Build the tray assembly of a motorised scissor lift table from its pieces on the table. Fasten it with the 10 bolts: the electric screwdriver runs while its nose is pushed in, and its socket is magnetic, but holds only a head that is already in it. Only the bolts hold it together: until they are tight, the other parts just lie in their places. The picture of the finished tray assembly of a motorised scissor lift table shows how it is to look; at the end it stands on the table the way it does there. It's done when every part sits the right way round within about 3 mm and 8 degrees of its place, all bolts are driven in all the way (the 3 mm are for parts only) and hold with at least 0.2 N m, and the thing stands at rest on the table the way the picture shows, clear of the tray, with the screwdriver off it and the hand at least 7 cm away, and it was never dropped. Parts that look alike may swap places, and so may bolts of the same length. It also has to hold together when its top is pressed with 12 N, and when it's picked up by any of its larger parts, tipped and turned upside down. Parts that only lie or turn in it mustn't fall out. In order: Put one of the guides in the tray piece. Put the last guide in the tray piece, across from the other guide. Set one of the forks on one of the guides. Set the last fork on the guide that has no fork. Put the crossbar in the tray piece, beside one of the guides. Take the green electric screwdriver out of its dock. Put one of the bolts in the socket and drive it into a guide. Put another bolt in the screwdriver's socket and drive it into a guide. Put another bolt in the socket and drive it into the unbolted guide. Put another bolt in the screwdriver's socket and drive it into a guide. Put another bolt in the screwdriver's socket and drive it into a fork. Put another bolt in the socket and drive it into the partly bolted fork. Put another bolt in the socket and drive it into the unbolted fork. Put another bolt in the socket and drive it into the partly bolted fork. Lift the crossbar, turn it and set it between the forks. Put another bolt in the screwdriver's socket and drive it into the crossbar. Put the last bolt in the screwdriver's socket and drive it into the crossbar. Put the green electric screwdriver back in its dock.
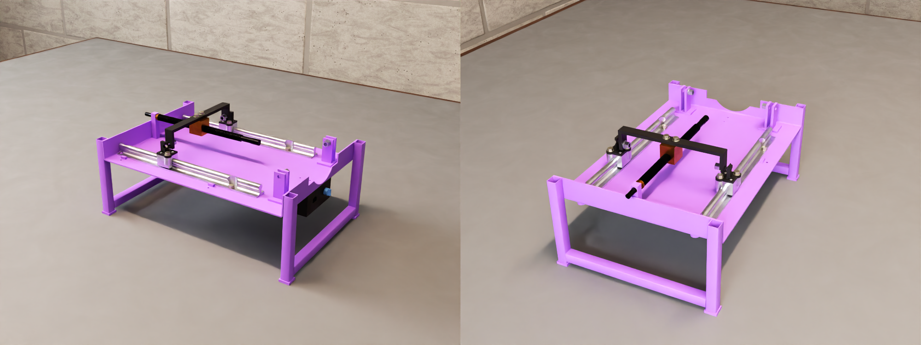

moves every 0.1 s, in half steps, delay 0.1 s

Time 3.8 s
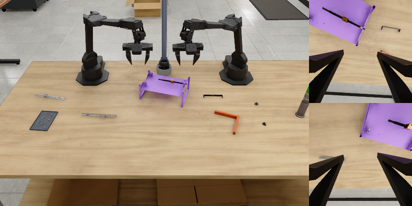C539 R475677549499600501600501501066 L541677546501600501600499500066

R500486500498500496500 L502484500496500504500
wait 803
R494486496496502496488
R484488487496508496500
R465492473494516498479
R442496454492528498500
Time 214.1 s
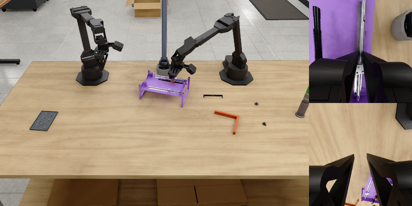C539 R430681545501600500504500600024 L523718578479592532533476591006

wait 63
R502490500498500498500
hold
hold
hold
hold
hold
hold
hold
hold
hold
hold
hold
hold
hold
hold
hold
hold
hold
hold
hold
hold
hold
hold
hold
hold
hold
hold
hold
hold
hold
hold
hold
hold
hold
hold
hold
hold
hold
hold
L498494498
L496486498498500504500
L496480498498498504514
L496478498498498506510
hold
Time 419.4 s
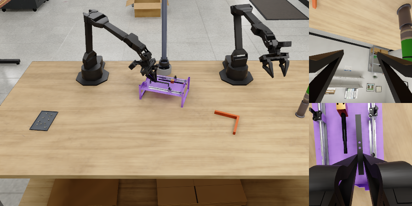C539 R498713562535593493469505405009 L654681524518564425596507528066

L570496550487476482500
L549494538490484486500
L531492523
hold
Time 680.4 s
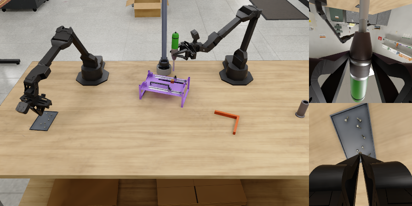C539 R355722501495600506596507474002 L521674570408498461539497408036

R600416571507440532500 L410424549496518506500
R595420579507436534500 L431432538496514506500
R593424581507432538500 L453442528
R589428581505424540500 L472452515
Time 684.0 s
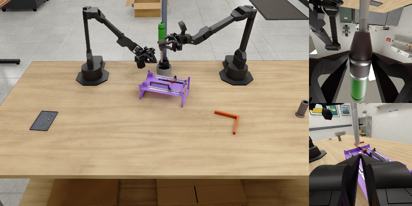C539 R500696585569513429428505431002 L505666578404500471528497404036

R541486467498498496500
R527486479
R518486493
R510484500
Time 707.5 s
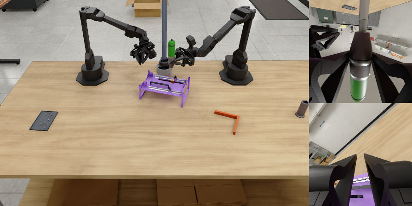C539 R475685556489547412428557540015 L523678546416500445555496416036

R480536497548580454500 L562506436494480506500
R492540504546580454500 L544510454494486506500
R502544510546582454500 L529514473
R512542512545582456500 L516518485496496504500
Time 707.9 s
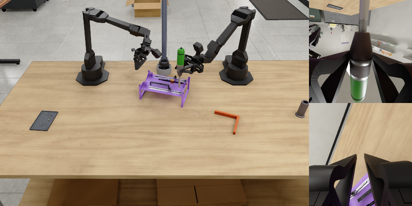C539 R471692556469573438469554579015 L532682535423499436564496423036

R520540513545584460500 L508514496496498504500
R530536513545584462500 L502502500
R539530515547584464500 L500490500
R546522512547584466500 L498474500494500508500
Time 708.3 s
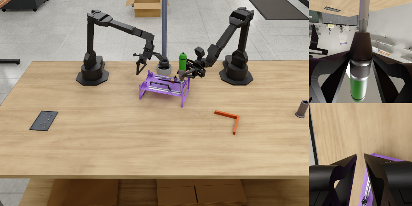C539 R473699558465589470514537592015 L534687534424500435565496424036

R552512508549584468500 L498466500
R560504504551584470500 L498466500494500508500
R566496496553582470500
R572488486555580470500
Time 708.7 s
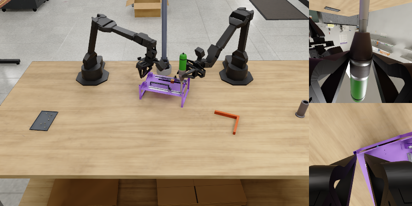C539 R482704560478596515565503576015 L534687534424499435565496424036

R577482471559576470500
R579478455563572468500
R578478437567568464500
R575478417569564460500
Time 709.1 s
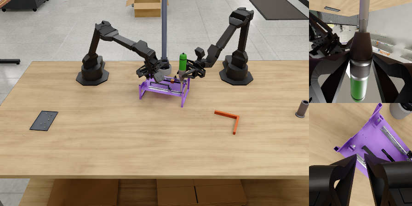C539 R493704555506587550589473537015 L534687534424499435565496424036

R569480398569560456500
R556482380566558450500
R538484373560552448500
R518482375550546450500
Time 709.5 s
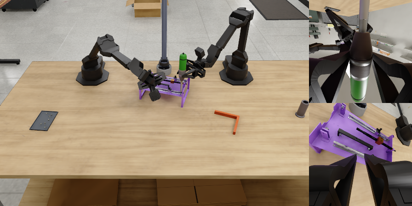C539 R504704540543558570585449490015 L534687534424499435565496424036

R504480392541538457500
R497480416529528465500
R496478444519518473500
R501478470509510482500
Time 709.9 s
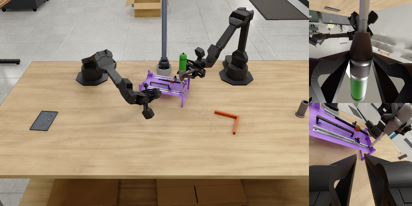C539 R504705523567530568568439460015 L534687534424499435565496424036

hold
R506474498
R504472500496500494500
R504472500
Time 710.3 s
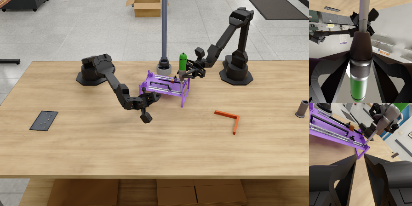C539 R503704520570524567564438455015 L534687534424499435565496424036

hold
hold
hold
hold
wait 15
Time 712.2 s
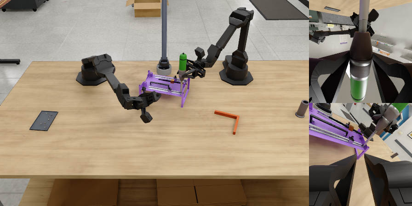C539 R504704520570524567564437456015 L534687534424499435565496424036

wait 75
L494474502492502506500
L490480504492504504500
L490482504
L492484502
L494482500
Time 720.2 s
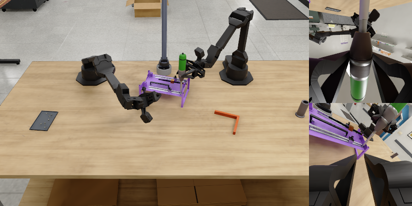C539 R504704520570524567564437456015 L533688535423499436564495423036

L494484498
L494486498
L494486498496500504500
L496486498
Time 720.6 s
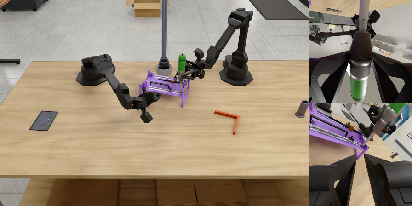C539 R504704520570524567564437456015 L533689535423499436564495423036

L496484498496500502500
L496486498
L496484498498502504500
L496484498
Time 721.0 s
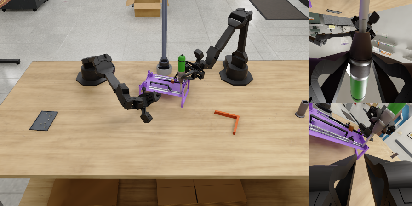C539 R504704520570524567564437456015 L533690535423500436563494423036

L496482498498500504500
hold
hold
hold
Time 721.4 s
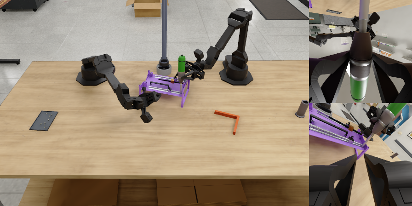C539 R504704520570524567564437456015 L533690535423500436564495423036

hold
hold
hold
hold
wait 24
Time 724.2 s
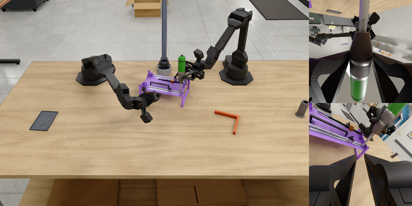C539 R504704520570524567564437456015 L533690535423500436564495423036

hold
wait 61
L496482500
R492476490492504498500 L498490500
R481478477488508500503 L500500500498500500500
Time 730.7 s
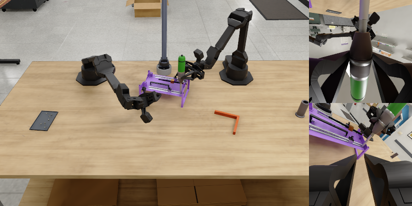C539 R504704520570524567564438456015 L533690535423500436564494423036

R461482457484514505500 L500506500
R442480438478518509494 L500508500500500498500
R419480421474524513500 L500508502
R405484411473528517496 L500508502
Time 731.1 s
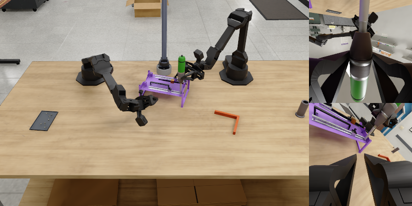C539 R497709513573533560565440454012 L533691535423500436564494423036

R393488410471528521500
R385488414471528523500 L500510500
R381488420471526523500 L500510500502500498500
R377486426471524525500 L500510500
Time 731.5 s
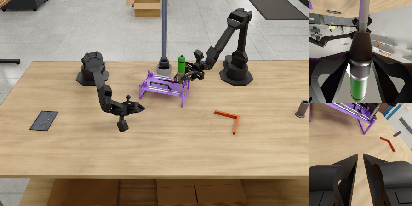C539 R479714499575549545566443451010 L533691535423500436564494423036

R374486432473524525500 L500512500
R372486436473522525500
R368486442475522525500 L500514500
R366484449475520527500 L502514500502500496500
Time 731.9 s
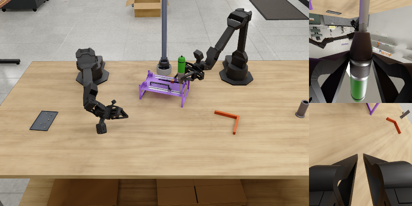C539 R461718491571562532568448449010 L533691535423500436564494423036

R362482457477520527500
R361480461477518529500 L502514502
R357478467477518529500
R355478473479516529500
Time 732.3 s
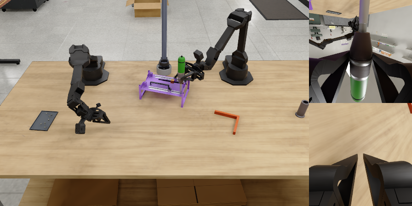C539 R436722484562577518571456445010 L533692535423500436564494423036

R355476479479516529500 L502516502
R355476483481514531500
R354476491483514531500
R354476497483514531500
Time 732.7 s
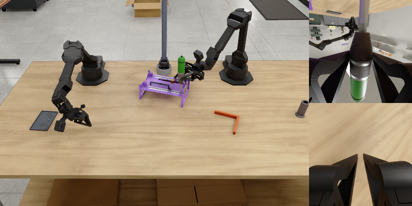C539 R413724482549586509573464442010 L533692535423500436564494423036

R352474505485512531500
R352470509485512533500
R352468515487510532500 L502516502
R355466519487510532500
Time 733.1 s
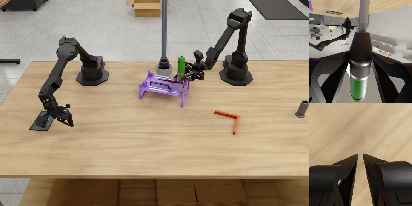C539 R390726484535594504574475438010 L533692535423500436563494423036

R357464525489510532500
R357462531489510532500
R361460537491508532500 L502516500
R365460541491506532500
